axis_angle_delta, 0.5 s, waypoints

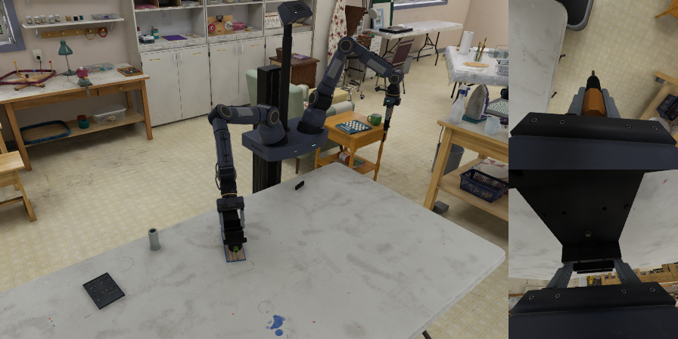R 503 -714 108, 63 -30 -71, 43 90 1, 73. L 402 399 303, -1 0 -100, -25 97 0, 28. Base. Camera 1536 -1383 1081, -69 52 -50, 60 80 1

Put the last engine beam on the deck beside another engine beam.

right position: 0.1 -0.1 -0.1; rotation: 0.39 0.92 -0.05 0.1; gripper: 8.6
left position: 0.0 -0.1 0.1; gripper: 0.0
